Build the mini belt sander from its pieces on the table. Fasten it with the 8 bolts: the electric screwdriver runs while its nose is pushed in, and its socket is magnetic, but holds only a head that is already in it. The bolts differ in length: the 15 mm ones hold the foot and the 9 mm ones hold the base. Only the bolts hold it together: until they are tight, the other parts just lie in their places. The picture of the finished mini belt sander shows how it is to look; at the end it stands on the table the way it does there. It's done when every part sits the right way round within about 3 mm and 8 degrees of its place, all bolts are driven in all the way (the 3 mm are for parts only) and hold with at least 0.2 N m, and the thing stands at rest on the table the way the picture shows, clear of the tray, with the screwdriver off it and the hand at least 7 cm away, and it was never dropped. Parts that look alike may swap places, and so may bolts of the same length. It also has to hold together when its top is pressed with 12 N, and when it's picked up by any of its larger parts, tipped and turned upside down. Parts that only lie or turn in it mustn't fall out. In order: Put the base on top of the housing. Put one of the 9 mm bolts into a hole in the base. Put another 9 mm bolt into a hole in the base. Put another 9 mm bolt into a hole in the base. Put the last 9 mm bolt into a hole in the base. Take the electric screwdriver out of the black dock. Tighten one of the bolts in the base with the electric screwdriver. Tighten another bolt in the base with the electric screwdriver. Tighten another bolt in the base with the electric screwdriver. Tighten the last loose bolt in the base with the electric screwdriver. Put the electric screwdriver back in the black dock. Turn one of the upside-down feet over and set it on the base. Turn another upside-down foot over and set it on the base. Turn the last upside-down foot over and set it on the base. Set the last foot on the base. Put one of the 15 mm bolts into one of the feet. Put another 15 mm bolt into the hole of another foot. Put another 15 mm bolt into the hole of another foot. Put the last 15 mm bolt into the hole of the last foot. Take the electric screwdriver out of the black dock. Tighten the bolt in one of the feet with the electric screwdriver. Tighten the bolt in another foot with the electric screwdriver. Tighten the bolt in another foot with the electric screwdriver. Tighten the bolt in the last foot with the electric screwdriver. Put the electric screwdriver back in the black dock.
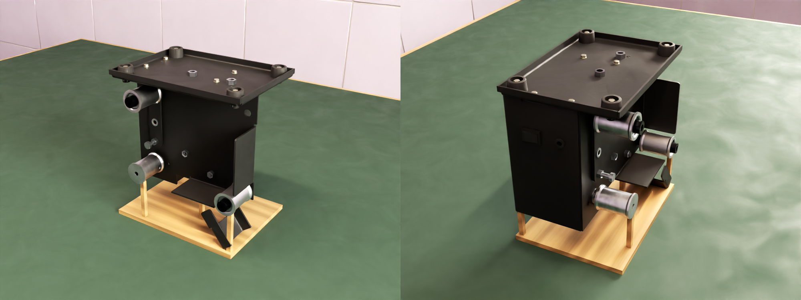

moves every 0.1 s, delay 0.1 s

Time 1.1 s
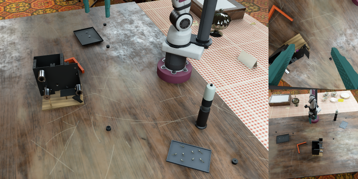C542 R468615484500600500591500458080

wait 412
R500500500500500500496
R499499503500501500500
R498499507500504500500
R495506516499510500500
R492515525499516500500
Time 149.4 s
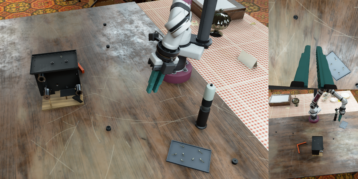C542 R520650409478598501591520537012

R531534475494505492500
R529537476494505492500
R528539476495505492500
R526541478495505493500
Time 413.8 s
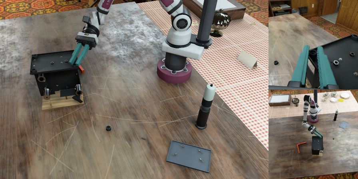C542 R445651452470531410405503532017

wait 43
R500501500500500500515
R500501500500500500508
hold
hold
hold
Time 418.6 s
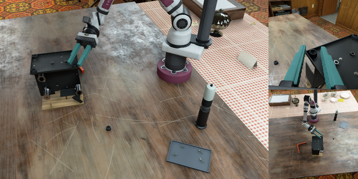C542 R445652452470530410405503532030

R500500500
hold
R500493500501499501500
R501486499502498502505
R506479493507496505500
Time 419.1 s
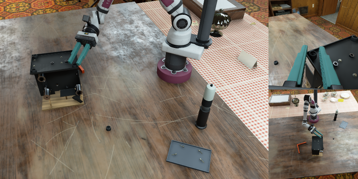C542 R445650452471531410405502531025

R513476485512492510500
R521479476516488515500
R527485469519484517500
R529492468520482518500
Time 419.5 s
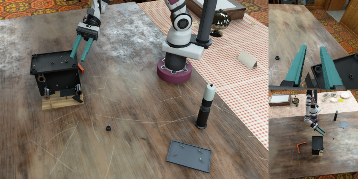C542 R452641444476544414403481517030

R528497469520481518500
R527500472519480517500
R525502474519478516500
R522509477518477516500
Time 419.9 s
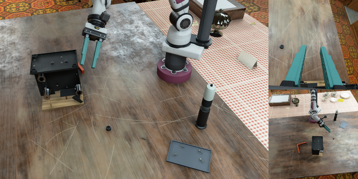C542 R463639432485564424412456481030

R519517480518477515500
R515524484517476514500
R511527487516475513500
R509530490516474512500
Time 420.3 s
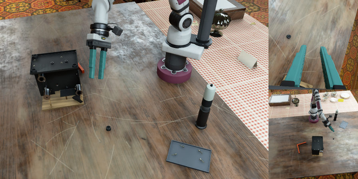C542 R471647423493580440437450441030

R509531491516474512500
R508531492515474511500
R508530493514473510500
R507531494514473509500
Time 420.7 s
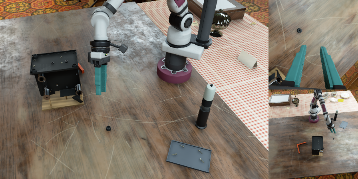C542 R474661419499591459474460412030

R506533494514473508500
R505536493514472507500
R504538493514471507500
R505538494514472506500
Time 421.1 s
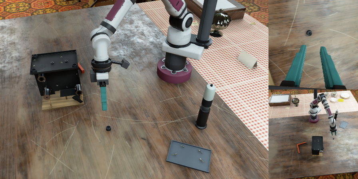C542 R476676416501598479518479404030

R505537494513474504500
R503533496510478503500
R501529498508483502500
R501522499505490501500
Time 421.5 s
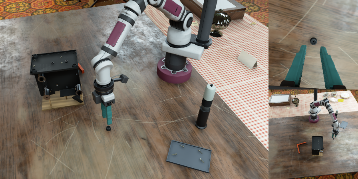C542 R478691414500600498552498415030

R501515500502496501500
R500508500
R500503500
hold
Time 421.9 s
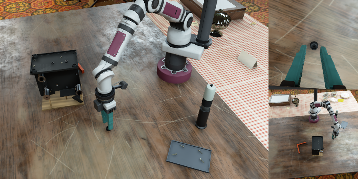C542 R478697414500600501557501418030

hold
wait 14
R500503500
R501508500
R501509499
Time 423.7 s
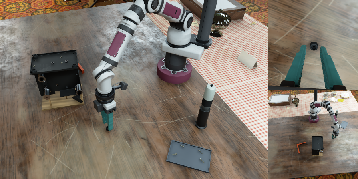C542 R478698414499600501557501418030

R501506500
R501504500
hold
R500501500
